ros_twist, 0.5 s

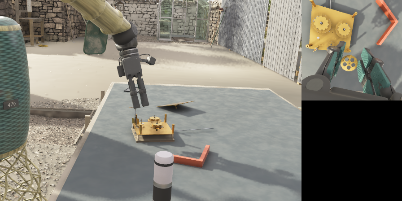R 593 198 137, 33 -4 -94, 54 -82 22, 38. Camera 1145 -717 428, -47 84 -26, 87 50 5

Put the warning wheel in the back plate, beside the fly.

twist: {linear: {x: -0.035, y: 0.154, z: -0.029}, angular: {x: 0.15, y: 0.40, z: 0.40}}
gripper: {position: 0.027}
